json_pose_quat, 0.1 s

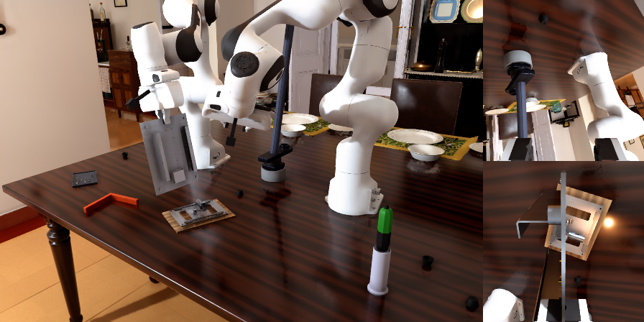R 482 -70 336, 1 22 -98, -14 -97 -22, 1. L 365 113 319, -47 -51 -72, 54 -81 22, 44. Camera 1250 854 632, -73 -59 -35, -63 78 -2
{"right": {"position": [0.482, -0.070, 0.336], "rotation": [0.111, -0.991, 0.069, 0.001], "gripper": 0.001}, "left": {"position": [0.365, 0.113, 0.319], "rotation": [0.203, 0.899, 0.231, -0.312], "gripper": 0.044}}

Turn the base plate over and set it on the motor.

{"right": {"position": [0.482, -0.070, 0.338], "rotation": [0.114, -0.991, 0.069, 0.000], "gripper": 0.000}, "left": {"position": [0.337, 0.118, 0.332], "rotation": [0.149, 0.945, 0.147, -0.252]}}
